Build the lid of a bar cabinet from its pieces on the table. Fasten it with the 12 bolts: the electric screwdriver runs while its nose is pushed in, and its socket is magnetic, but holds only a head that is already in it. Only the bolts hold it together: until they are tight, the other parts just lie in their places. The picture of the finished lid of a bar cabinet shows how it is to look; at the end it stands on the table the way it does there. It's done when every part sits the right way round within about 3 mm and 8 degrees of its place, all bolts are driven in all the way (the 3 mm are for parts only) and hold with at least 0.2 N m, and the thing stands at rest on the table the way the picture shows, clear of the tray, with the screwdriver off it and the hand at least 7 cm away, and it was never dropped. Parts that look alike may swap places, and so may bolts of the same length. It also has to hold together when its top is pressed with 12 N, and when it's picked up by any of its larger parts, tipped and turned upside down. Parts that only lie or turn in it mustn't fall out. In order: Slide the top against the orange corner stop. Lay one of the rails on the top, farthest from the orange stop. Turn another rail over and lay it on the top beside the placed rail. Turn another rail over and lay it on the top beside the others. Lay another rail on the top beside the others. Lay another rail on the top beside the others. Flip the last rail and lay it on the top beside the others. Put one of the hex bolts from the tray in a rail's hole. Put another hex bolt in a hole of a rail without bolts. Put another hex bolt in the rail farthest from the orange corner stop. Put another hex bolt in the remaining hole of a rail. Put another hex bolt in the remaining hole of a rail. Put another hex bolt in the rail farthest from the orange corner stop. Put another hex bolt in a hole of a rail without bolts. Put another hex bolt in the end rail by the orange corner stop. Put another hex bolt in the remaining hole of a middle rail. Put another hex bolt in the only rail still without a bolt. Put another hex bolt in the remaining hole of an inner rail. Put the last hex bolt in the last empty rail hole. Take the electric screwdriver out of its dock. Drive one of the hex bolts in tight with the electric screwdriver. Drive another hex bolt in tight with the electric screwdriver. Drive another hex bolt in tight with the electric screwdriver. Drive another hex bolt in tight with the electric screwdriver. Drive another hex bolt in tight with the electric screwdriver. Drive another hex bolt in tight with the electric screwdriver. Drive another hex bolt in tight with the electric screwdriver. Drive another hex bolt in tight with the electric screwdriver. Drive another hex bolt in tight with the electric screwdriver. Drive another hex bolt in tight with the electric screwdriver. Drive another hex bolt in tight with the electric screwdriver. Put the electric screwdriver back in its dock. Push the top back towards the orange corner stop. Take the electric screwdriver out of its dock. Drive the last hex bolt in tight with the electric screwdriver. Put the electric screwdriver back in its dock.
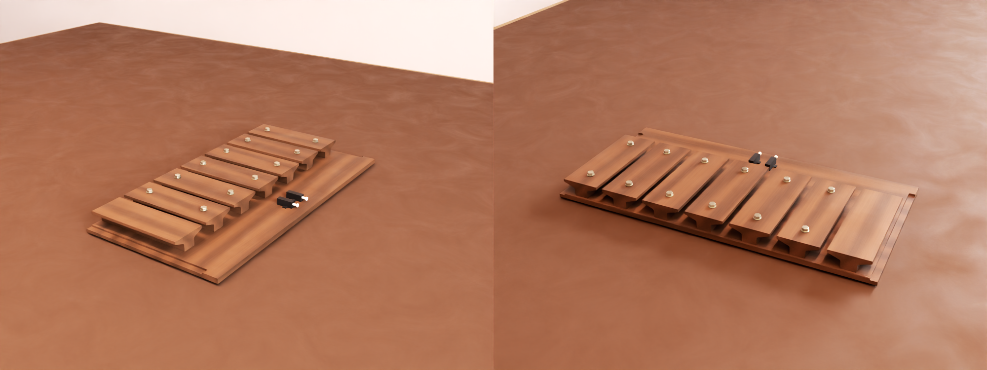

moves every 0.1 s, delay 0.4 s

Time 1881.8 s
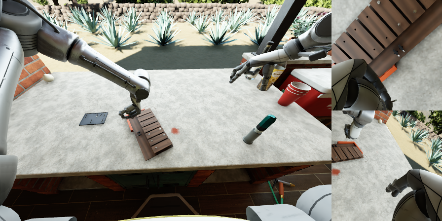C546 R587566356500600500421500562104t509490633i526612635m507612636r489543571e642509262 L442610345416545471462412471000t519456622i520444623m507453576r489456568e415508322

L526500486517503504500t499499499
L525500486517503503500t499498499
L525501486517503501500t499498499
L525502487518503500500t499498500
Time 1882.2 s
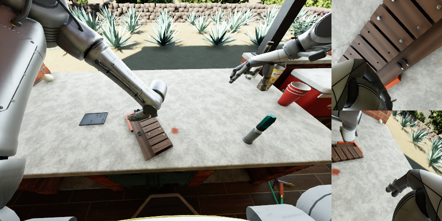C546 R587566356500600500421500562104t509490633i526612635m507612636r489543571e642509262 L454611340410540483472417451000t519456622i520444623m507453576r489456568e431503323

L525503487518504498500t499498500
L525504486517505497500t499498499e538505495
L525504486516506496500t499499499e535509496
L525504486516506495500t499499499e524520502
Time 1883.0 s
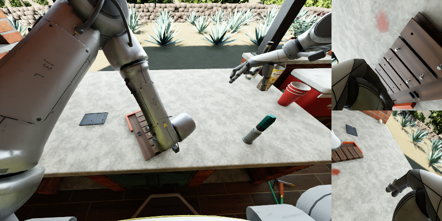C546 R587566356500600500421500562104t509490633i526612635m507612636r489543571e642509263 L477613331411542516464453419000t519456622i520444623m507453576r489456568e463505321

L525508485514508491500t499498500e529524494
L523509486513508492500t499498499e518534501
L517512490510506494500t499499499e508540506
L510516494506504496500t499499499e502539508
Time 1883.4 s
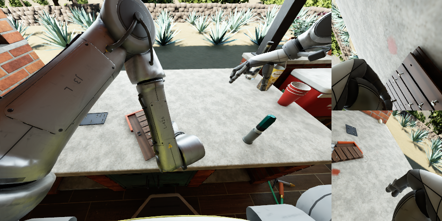C546 R587566356500600500421500562104t509490633i526612635m507612636r489543571e642509263 L490616325418546535451477416000t519456622i520444623m507453576r489456568e476512320

L504513496503503498500t499499499e499529507
Re499499502 L501508497t499498499e496519505
L499504499t499498499i500500501e494514505
Re499503502 L499502500t499498500e492511505
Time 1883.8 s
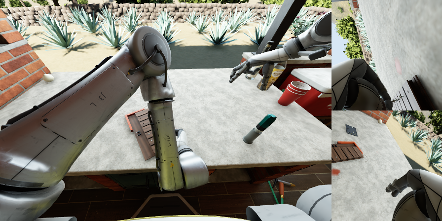C546 R587565356500600500421500562104t509490633i526612635m507612636r489543571e642509263 L499621322428547550441497419000t519456622i520444623m507453576r489456568e485525320

Lt499499500i500501500
L499501499t500499500e495508502
Li500502499
L499501499
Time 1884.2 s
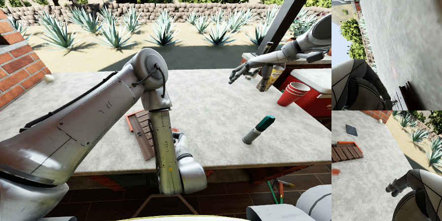C546 R587567356500600500421500562104t509490633i526612635m507612636r489543571e642510263 L500626321429547553440499420000t519455622i520443624m507453576r489456568e483537322

L499500499
hold
hold
L499499499501499500500
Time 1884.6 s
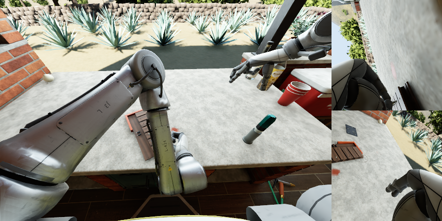C546 R587566356500600500421500562104t509490633i526612635m507612636r489543571e642509263 L500625321429547553440499420000t519455622i519443624m507453576r489456568e481538324

hold
L499500499500500500500
hold
hold
hold
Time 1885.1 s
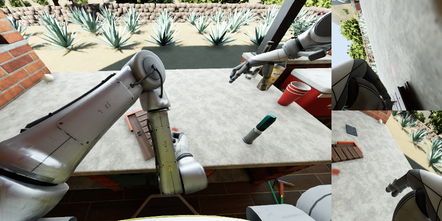C546 R587566356500600500421500562104t509490633i526612635m507612636r489543571e642509263 L500625321429547552440499420000t519455622i519443624m507453576r489456568e481538323

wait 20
Lt500498500
hold
hold
hold
hold
hold
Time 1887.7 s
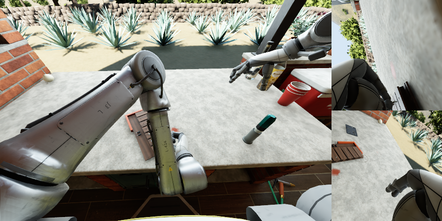C546 R587566356500600500421500562104t509490633i526612635m507612636r489543571e642509263 L500625321429547552440499420000t519455622i519443624m507453576r489456568e481538324

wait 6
L500499499501500499500
L500499498502500498500e507498496
L500500497504499498500e514495493
L500501497506499497500t500498499e520495489
Re499503502 L501502497507499496500e520497488
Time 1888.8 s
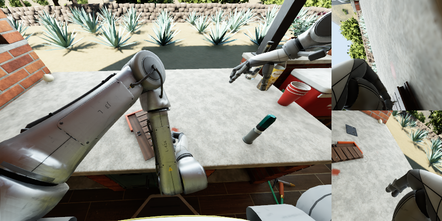C546 R587566356500600500421500562104t509490633i526612635m507612636r489543571e642509263 L500625321429547553440499420000t519455623i519443624m507453576r489456568e481538324

L500501498505499497500
L499501498502499499500e507500495
L499500499
L500501499
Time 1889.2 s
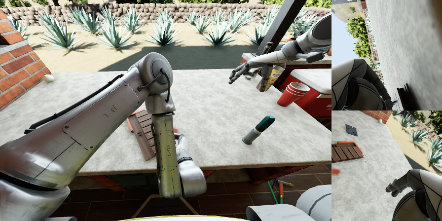C546 R587567356500600500421500562104t509490633i526612635m507612636r489543571e642509263 L501627321430546555441507419000t519455622i519443624m507453576r489456568e487538321

L500501500
hold
hold
L499500499
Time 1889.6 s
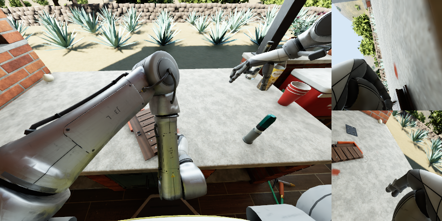C546 R587565356500600500421500561104t509490633i526612635m507612636r489543571e642509263 L501626320430545556442511419000t519455622i519443624m507453576r489456568e491536318

hold
L499500499
L499501499
hold
hold
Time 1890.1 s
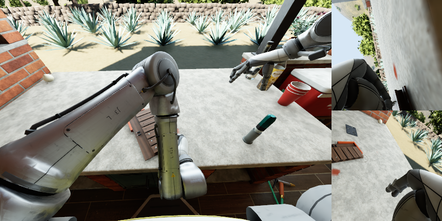C546 R587565356500600500421500562104t509490633i526612635m507612636r489543571e642509263 L501627321430545556442511419000t519455622i519443624m507453576r489456568e491536318

hold
hold
hold
hold
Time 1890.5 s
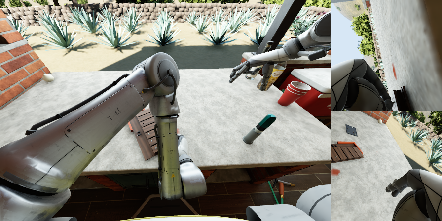C546 R587565356500600500421500562104t509490633i526612635m507612636r489543571e642509263 L501627321430545556442511419000t519455622i519443624m507453576r489456568e491537318

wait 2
L499500499t500499499i500501499
L499501499
hold
L499501499i500501500
Lt500499500
L500500499t500501500i500499500
Lt500502500i500498500m500500501r500500501
Lt499506500i499495499m500500502r500501502
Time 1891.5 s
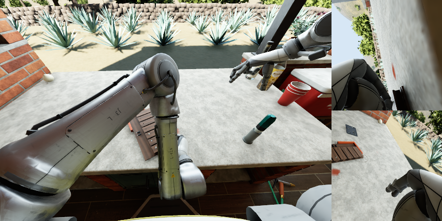C546 R587565356500600500421500562104t509490633i526612635m507612636r489543571e642509263 L501628321430545556442511419000t519455622i519443624m507453576r489456568e491537318

Lt499507501i499494500m500500503r500501503
Lt499505500
hold
Lt500501500m500500501
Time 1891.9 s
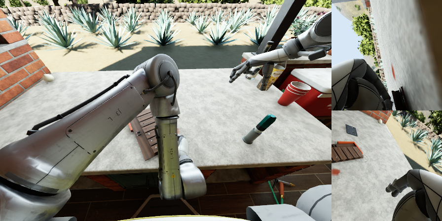C546 R587565356500600500421500562104t509490633i526612635m507612636r489543571e642509263 L501628321430545556442511419000t519456622i519442624m507453577r489456568e491538318

hold
hold
hold
hold
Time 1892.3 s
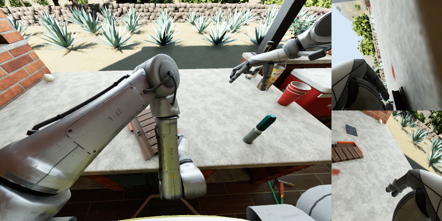C546 R587565356500600500421500562104t509490633i526612635m507612636r489543571e642509263 L501628321430545556442511419001t518462622i519436624m507453579r489457571e491538318

hold
hold
hold
hold
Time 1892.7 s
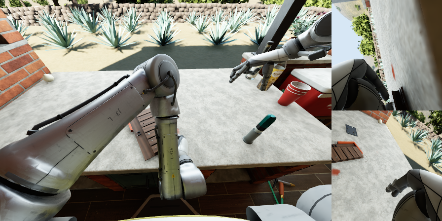C546 R587565356500600500421500562104t509490633i526612635m507612636r489543571e642509263 L501628321430545556442511419002t518462622i519436624m507453580r489457571e491538318

hold
hold
hold
hold
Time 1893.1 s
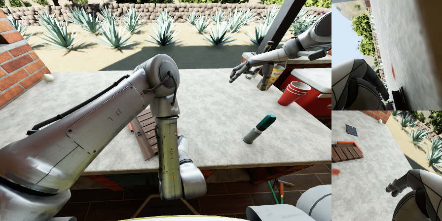C546 R587565356500600500421500562104t509490633i526612635m507612636r489543571e642509263 L501628321430545556442511419002t518462622i519436624m507453580r489457571e491538318

hold
hold
hold
hold
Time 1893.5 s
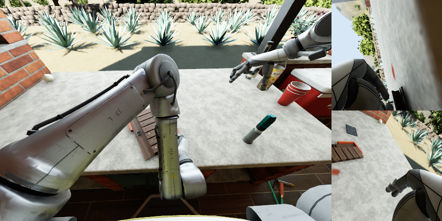C546 R587565356500600500421500562104t509490633i526612635m507612636r489543571e642509263 L501628321430545556442511419002t518462622i519436624m507453580r489457571e491538318

hold
hold
hold
hold
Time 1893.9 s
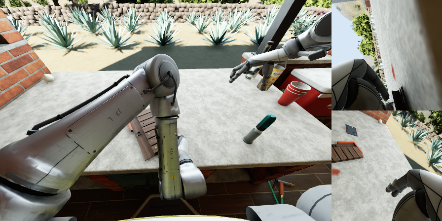C546 R587565356500600500421500562104t509490633i526612635m507612636r489543571e642509263 L501628321430545556442511419002t518462622i519436624m507453580r489457571e491538318

hold
hold
hold
hold
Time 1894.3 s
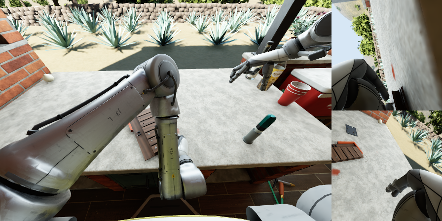C546 R587565356500600500421500562104t509490633i526612635m507612636r489543571e642509263 L501628321430545556442511419002t518462622i519436624m507453580r489457571e491538318

hold
hold
hold
hold
